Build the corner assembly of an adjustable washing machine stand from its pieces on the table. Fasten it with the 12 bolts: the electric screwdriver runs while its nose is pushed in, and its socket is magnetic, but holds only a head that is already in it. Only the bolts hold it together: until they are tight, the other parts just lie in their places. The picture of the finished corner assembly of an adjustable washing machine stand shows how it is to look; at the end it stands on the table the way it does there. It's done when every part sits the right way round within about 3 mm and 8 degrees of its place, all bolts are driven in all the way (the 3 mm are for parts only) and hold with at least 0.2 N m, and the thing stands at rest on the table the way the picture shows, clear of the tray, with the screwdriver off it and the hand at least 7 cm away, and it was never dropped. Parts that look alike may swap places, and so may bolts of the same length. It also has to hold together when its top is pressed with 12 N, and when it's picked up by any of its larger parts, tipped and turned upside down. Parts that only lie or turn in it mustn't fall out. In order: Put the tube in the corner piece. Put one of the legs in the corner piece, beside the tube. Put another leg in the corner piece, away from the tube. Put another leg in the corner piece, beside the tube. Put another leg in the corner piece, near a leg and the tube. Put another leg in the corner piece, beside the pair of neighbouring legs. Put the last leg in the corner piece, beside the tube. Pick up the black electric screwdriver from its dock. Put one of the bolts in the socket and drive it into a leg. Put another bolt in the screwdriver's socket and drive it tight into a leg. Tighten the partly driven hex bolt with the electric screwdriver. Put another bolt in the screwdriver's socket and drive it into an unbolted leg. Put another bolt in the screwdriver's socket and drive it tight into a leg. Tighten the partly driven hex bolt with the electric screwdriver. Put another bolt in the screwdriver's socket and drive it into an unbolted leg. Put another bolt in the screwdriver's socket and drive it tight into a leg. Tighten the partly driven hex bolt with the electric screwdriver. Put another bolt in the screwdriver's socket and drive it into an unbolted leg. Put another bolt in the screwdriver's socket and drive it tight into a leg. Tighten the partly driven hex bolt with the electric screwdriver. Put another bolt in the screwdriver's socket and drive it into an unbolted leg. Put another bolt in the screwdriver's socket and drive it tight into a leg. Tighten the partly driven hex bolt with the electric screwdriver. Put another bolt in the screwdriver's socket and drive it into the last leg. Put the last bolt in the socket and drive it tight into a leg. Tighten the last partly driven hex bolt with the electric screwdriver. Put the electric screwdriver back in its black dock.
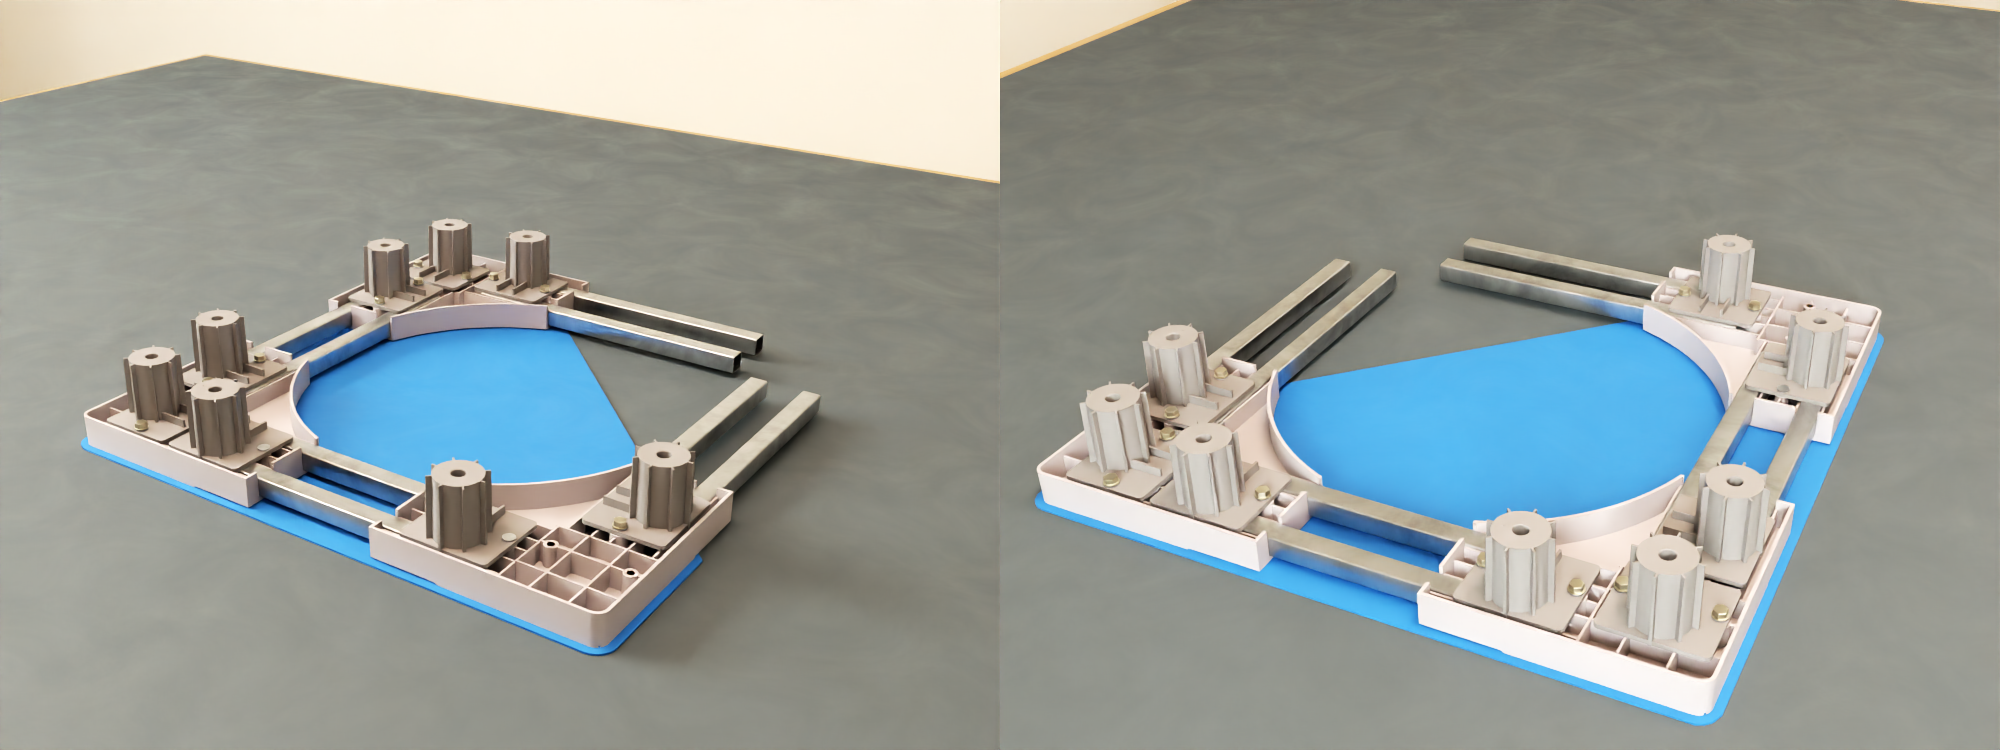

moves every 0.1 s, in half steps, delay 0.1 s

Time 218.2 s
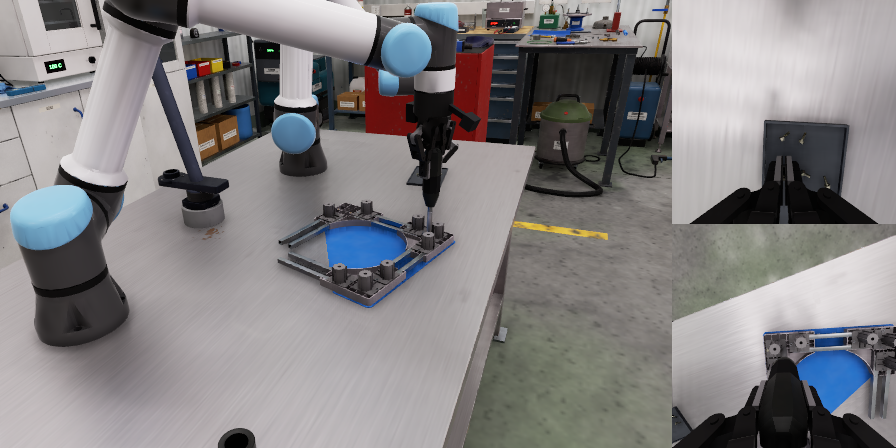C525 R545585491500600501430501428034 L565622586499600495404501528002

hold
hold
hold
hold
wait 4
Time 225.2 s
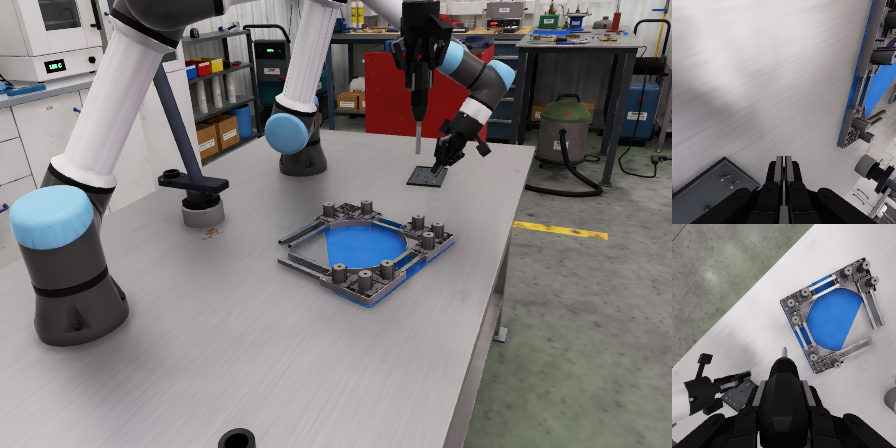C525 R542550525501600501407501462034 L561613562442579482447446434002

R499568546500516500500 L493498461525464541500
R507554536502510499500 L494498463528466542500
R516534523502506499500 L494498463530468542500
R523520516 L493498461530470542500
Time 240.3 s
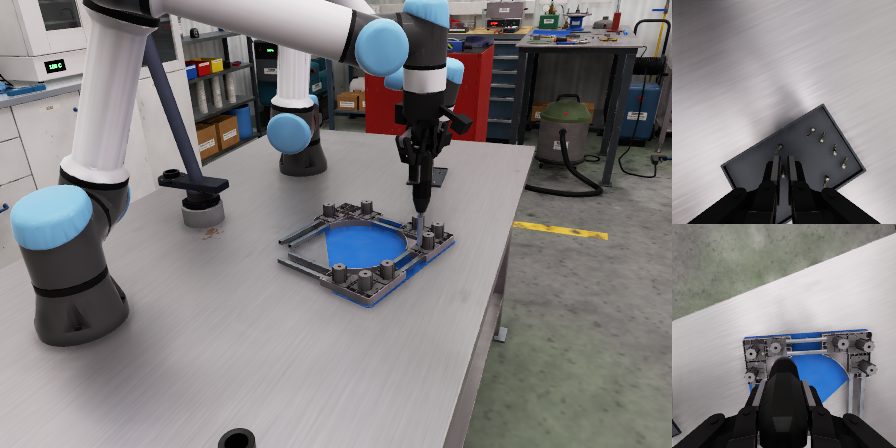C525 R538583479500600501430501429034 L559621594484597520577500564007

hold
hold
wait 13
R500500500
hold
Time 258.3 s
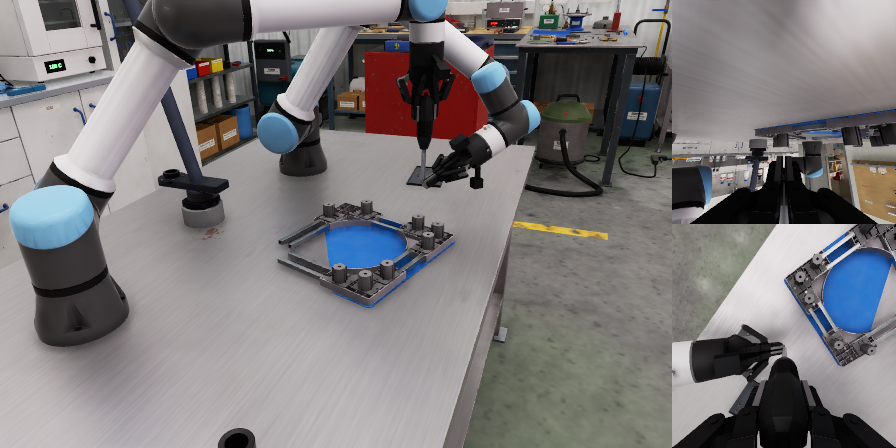C525 R548569537501600501403501476034 L552610537415546475527499404002

R501500502500500500500
hold
R500502500
hold
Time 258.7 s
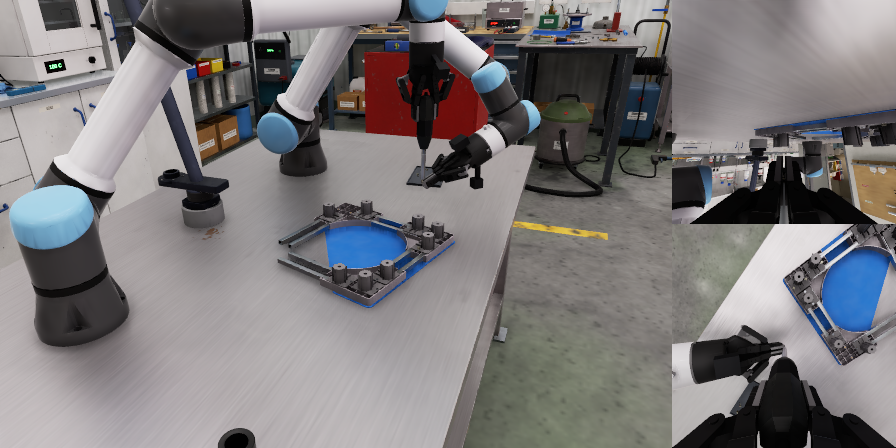C525 R548569537501600501403501476034 L552610537415546475527499404002

R500500500500498500500
R500500500500482500500
R500498500500462500500
R501498502500454500500
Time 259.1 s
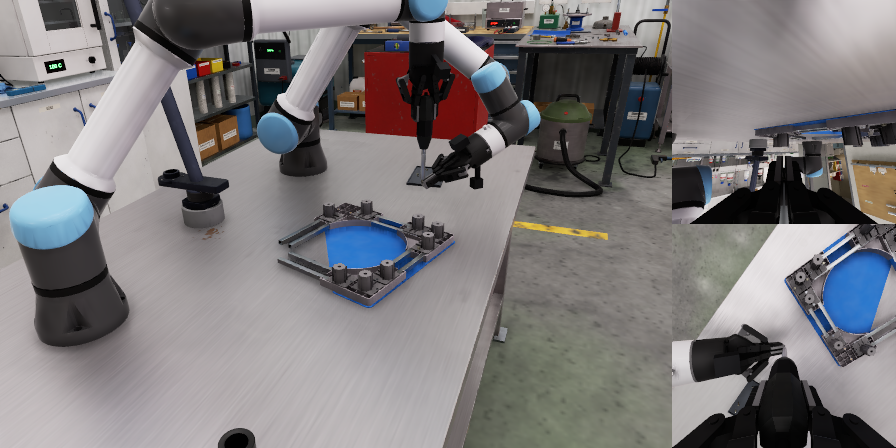C525 R548569537501600501404501471034 L552610537415546475527499404002

R501500502500452500500
R498500501502452499500
R496500498502452499500
R501498497502452499500
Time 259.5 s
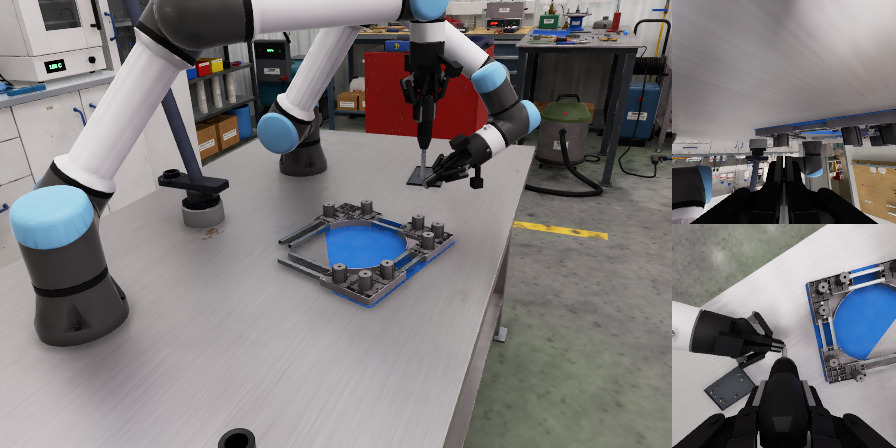C525 R548569537500600501421501439034 L552610537415546475527499404002

R505498497500452500500
R506498501500454500500
R501500504499454498500
R498500504499452498500
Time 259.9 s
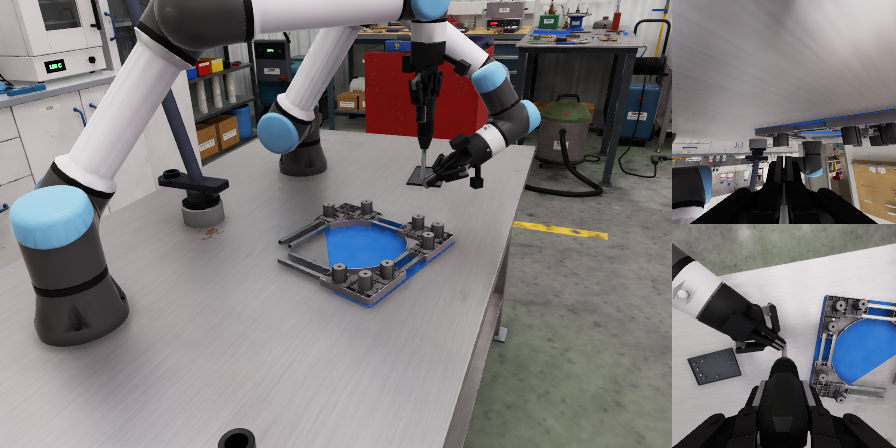C525 R549569537499600501448501415034 L552610537415546475528499404002

R499498498502452499500
R501496497502454499500
R499496498502454499500
R500498500500452500500
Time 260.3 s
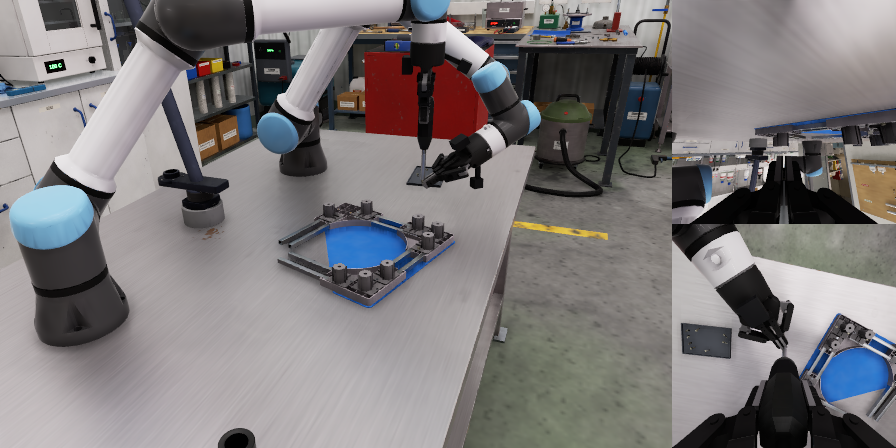C525 R548569537499600501482501402034 L552610537415546475528499404002

R500496500500452500500
R500498500500452500500
R500496500500456500500
R500496500500472500500
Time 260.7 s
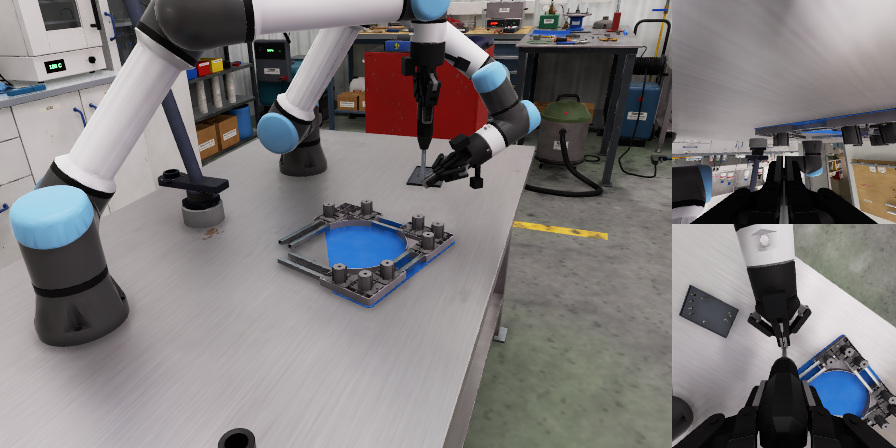C525 R548569537499600501519501402034 L552610537415546475528499404002

hold
R500496500500498500500
hold
hold
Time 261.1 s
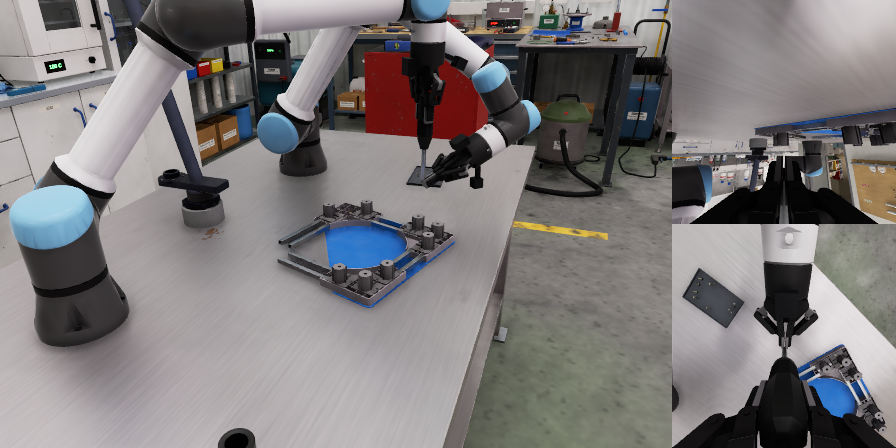C525 R548569537499600500531501405034 L552610537415546475527499404002

R500498500
R500500500
hold
R500500500
hold
L500500500500500500514
L500500500500500500509
hold
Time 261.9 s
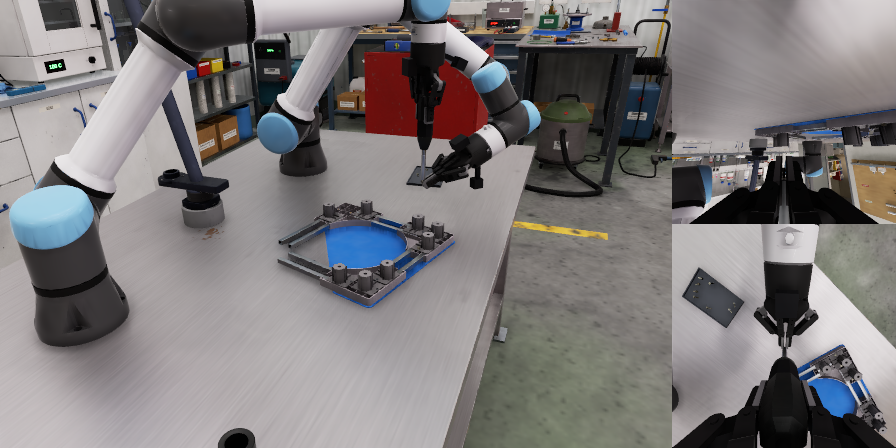C525 R548569537499600500531501405034 L552610537415546475527499404017

R500496500
hold
hold
hold
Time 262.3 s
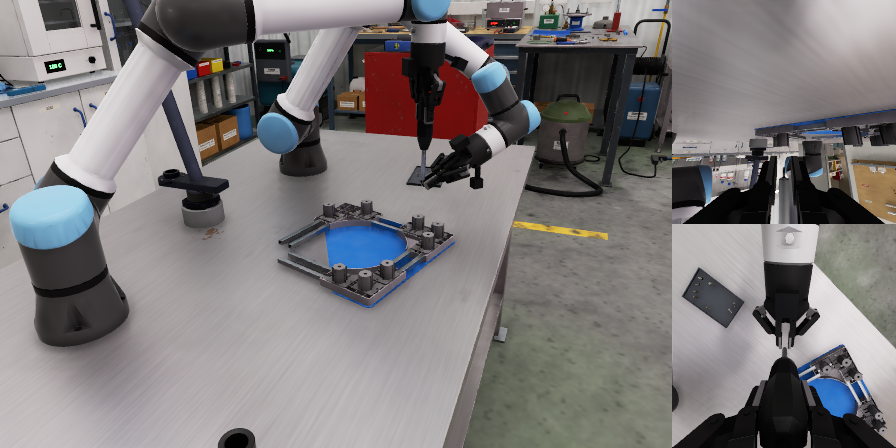C525 R548569537499600500531501405034 L552610537415546475527499404015

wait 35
R497490499 L508496502
R495476496500502500500 L524486508499502498500
R481474482500512500500 L533482517494504492500
R457488461500528500500 L532484527487510484500
R439502444500540500500 L523492538478516474503
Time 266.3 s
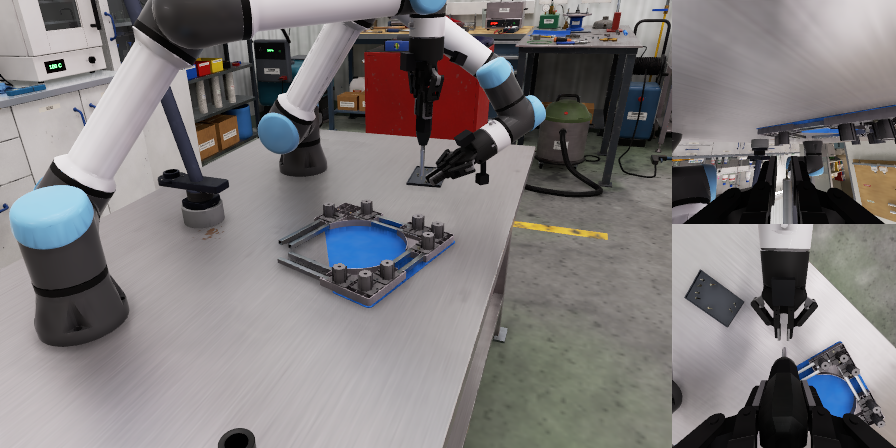C525 R545566534499600501525501403034 L557608540416549476525495403015

R430506434500546500500 L506502549471524467503
R438508428500548500500 L496508551467528462496
R454508427500548500500 L494510552468532459500
R478510423498548501500 L497510553470534458500
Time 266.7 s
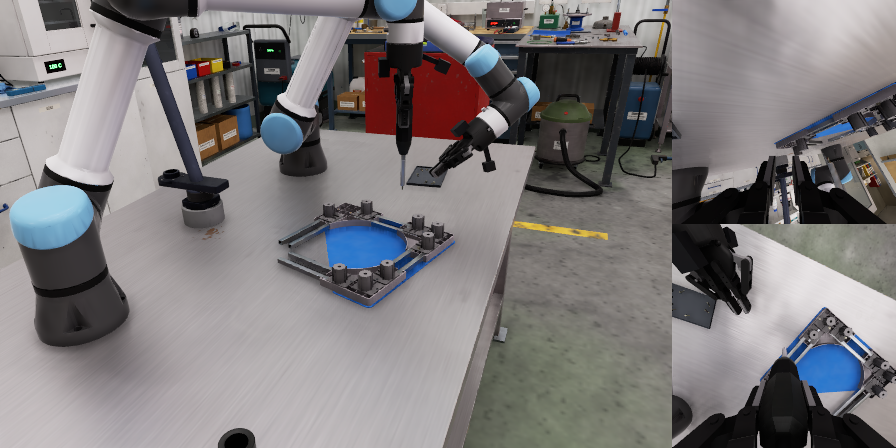C525 R533568521500600502495501400034 L559608549425562477507473404013

R501506422498548501500 L496510551472536458500
R523508420498548501500 L493510550475538459500
R543510416500548500500 L494510552478540459500
R553516421500546500500 L497510553481542460497
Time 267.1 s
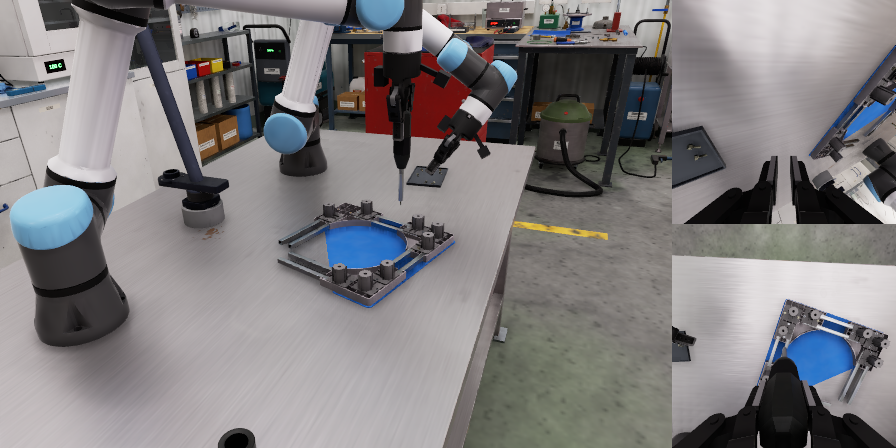C525 R532570504500600501459501409034 L558610560441578480471456415013

R553518431500540500500 L496510551483544461500
R539524450500530500500 L496508551486546461500
R524528467500520500500 L495508554488548460500
R512532485500510500500 L497508553489548462500
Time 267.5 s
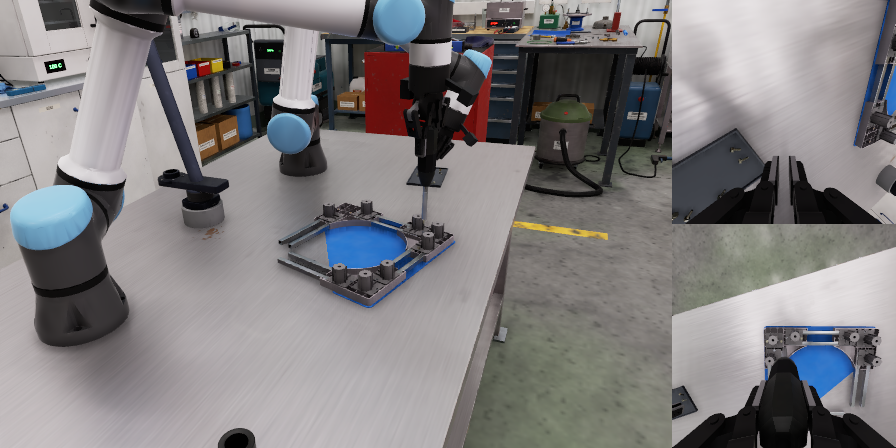C525 R543574489500600502433501425034 L557612572460590485434460437010

R505532497 L496510551493548464500
R500526500 L496510551496548464503
R500510500 L496510551498550465500
L495512547502546467495
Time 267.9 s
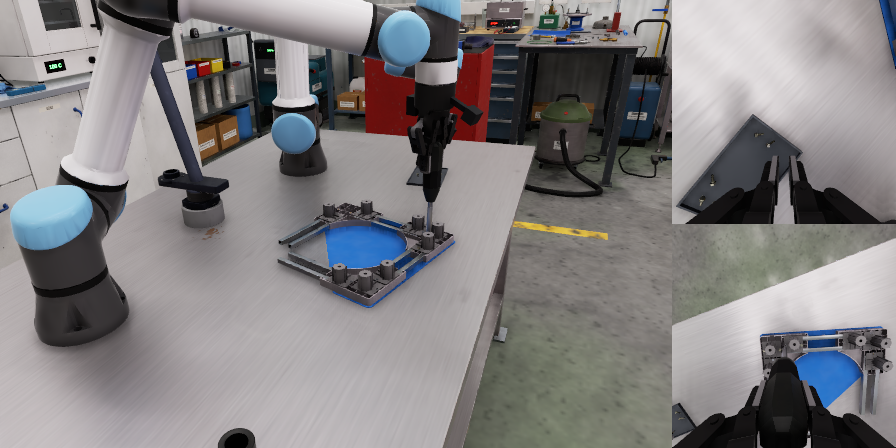C525 R544582487500600502430501428034 L556614585484598490405482474013

L493516540503540472500
L496522529503530479500
L498530516502516489500
L496528505502506496500
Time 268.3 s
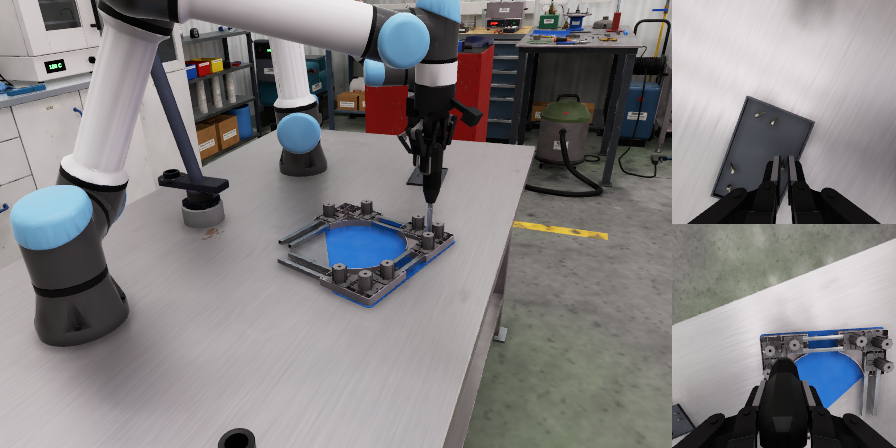C525 R544582487500600502430501428034 L555617592499600493400499498007

L498514501
hold
hold
hold
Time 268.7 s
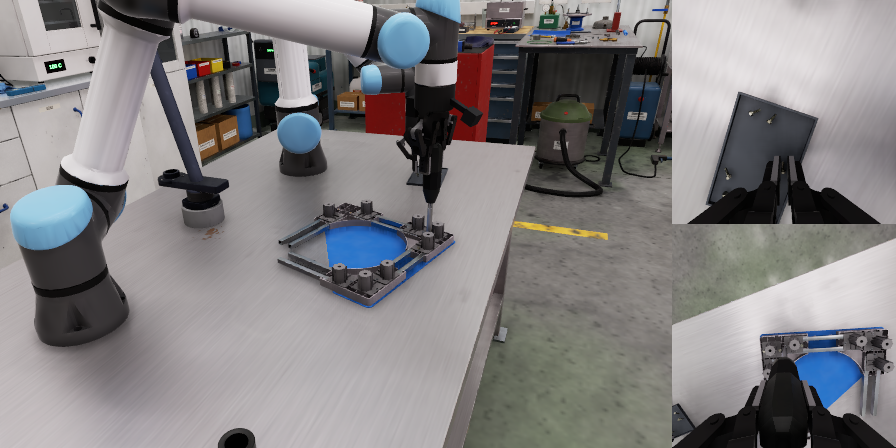C525 R544582487500600502430501428034 L555621593501600494400501501007

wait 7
R499498498
R499502496
R501504494
R502504496
R502502496
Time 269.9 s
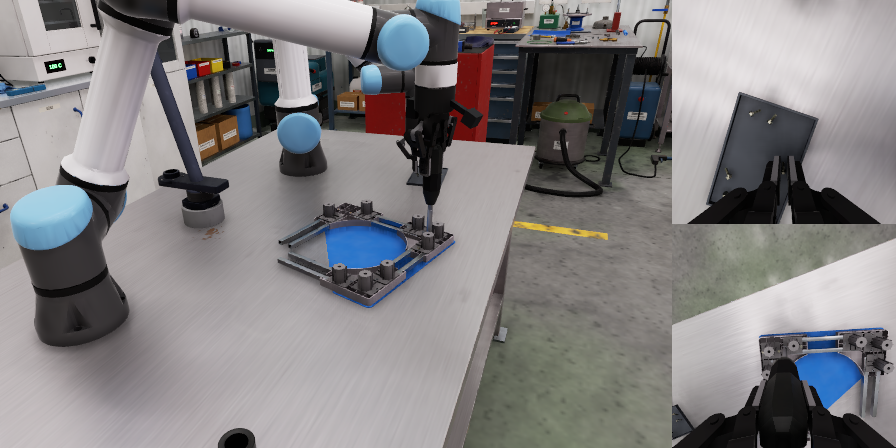C525 R544583487500600502430501428034 L555621593501600494400501501007

R501502497
hold
hold
R500498500
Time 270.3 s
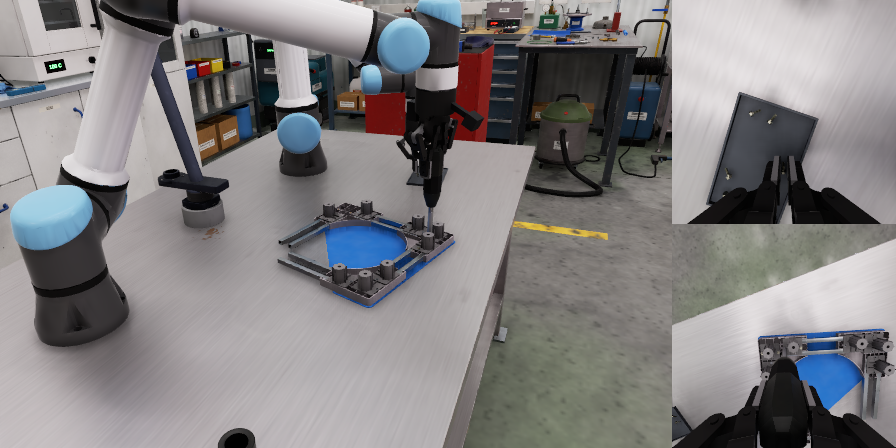C525 R544583486500600502430501428034 L555621593501600494400501501007

R500500500
hold
R498500501
R498500501
R500500500
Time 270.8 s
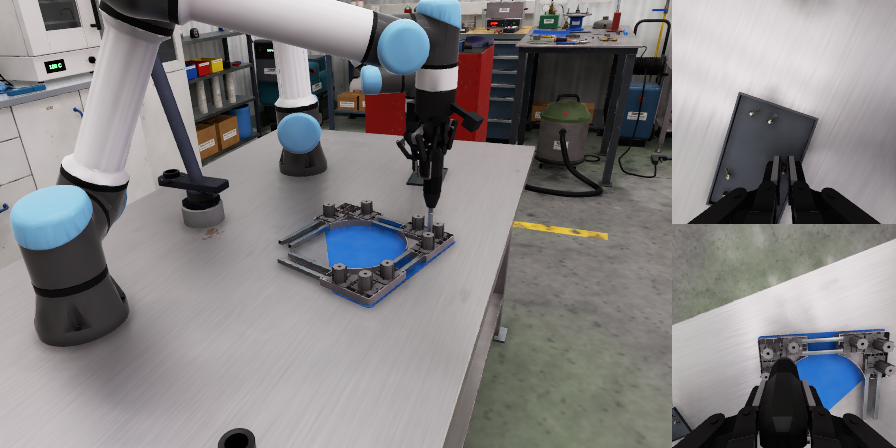C525 R544584486500600502430501428034 L555621593501600494400501501007

R500500500
R500502500
R500502500
R500498500
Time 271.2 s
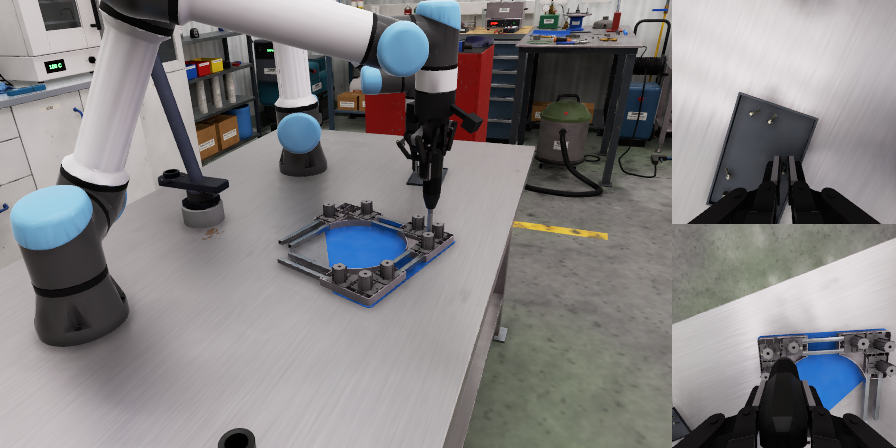C525 R544584486500600502430501428034 L555621593501600494400501501007

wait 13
R500502500
R500504500
R500508500
hold
R500508500
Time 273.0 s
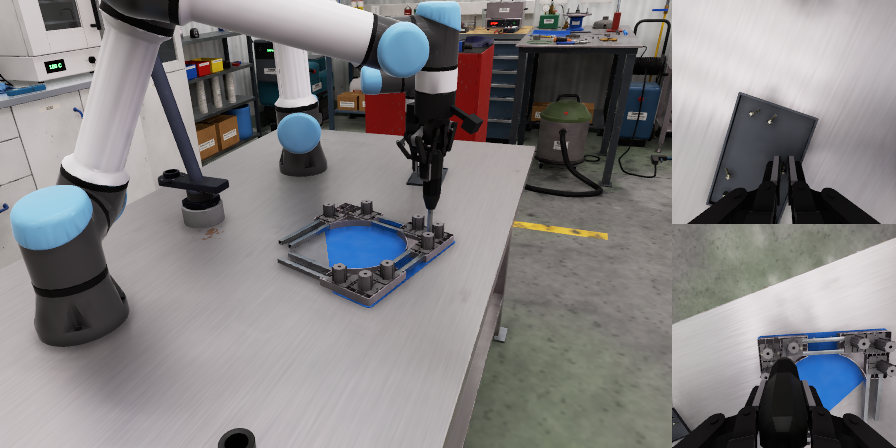C525 R544585486500600502430501428034 L555621593501600494400501501007

hold
R500508500499500498500
hold
hold
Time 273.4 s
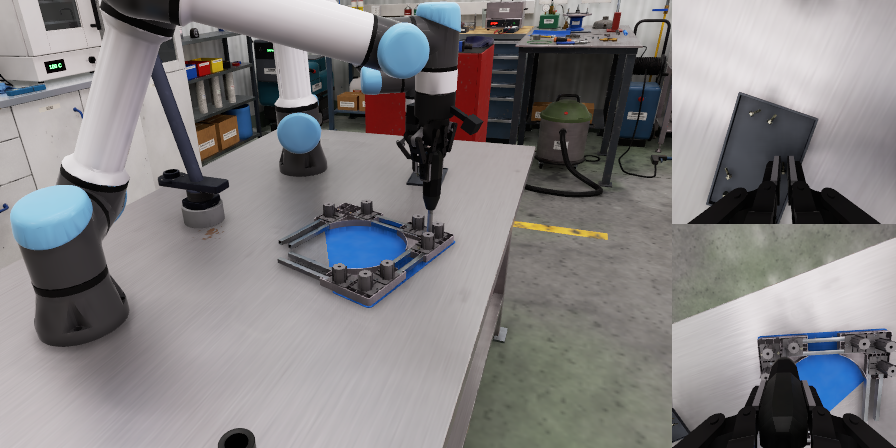C525 R544585486500600502430501428034 L555621593501600494400501501007

hold
R500508500
hold
hold
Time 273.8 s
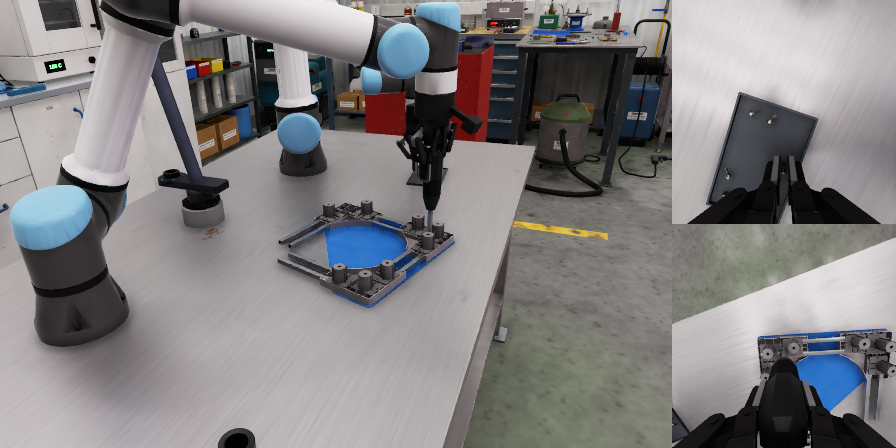C525 R544585486500600501430501428034 L555621593501600494400501501007

R502508499
hold
hold
hold
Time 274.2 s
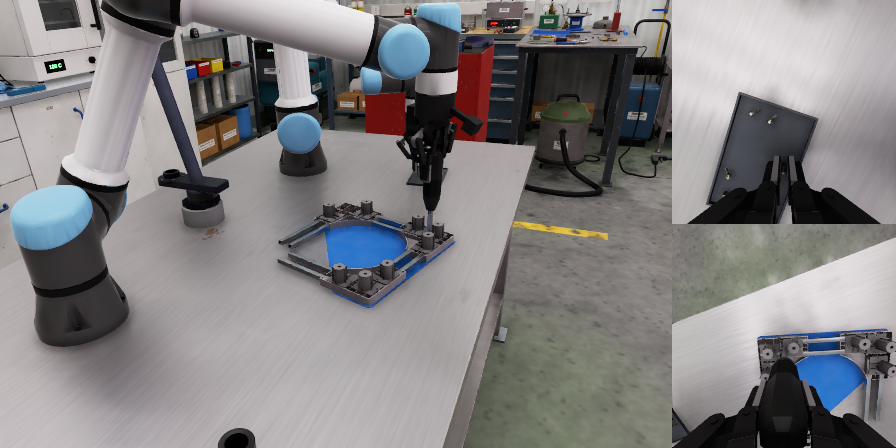C525 R544586486500600502430501428034 L555621593501600494400501501007

R499506498
hold
hold
R500508500
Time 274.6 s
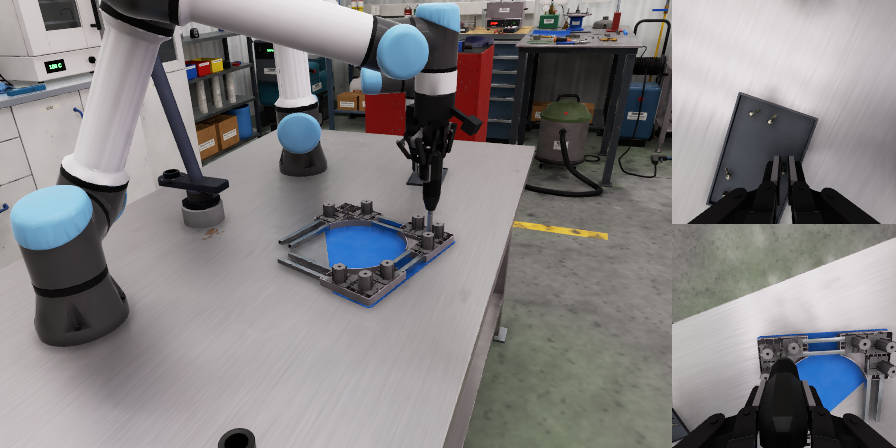C525 R544585486500600502430501428034 L555621593501600494400501501007

hold
hold
hold
R502508499
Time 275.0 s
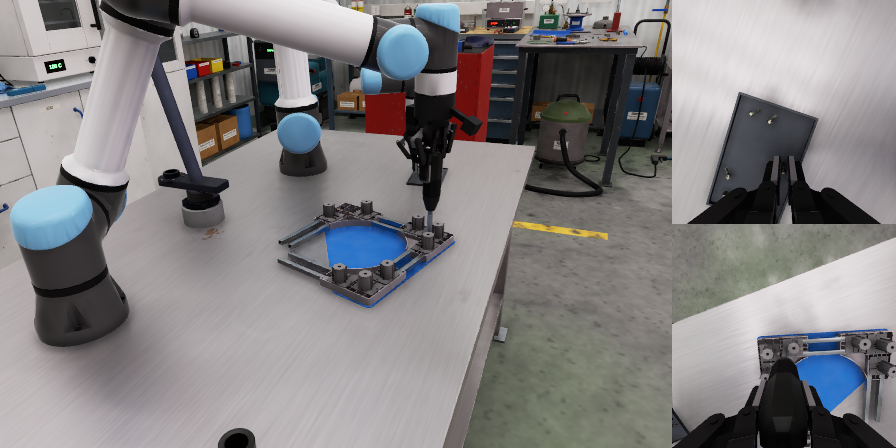C525 R544586486500600502430501428034 L555621593501600494400501501007

hold
hold
hold
R500506500
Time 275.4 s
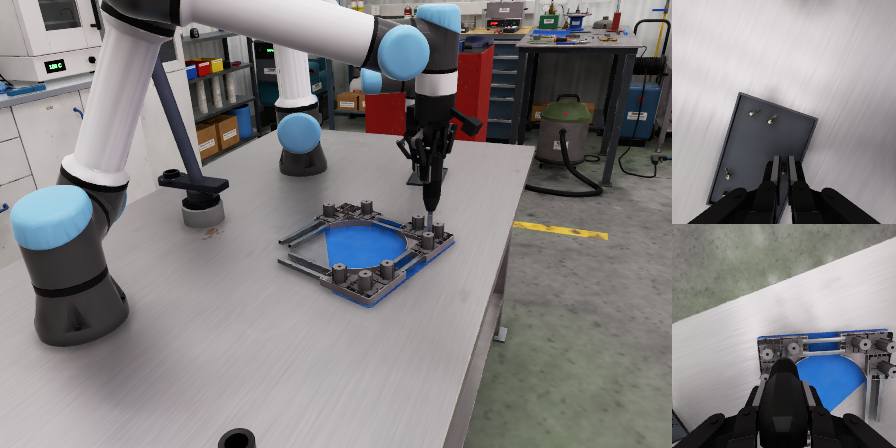C525 R544586486500600502430501428034 L555621593501600494400501501007

hold
hold
R500508500
hold
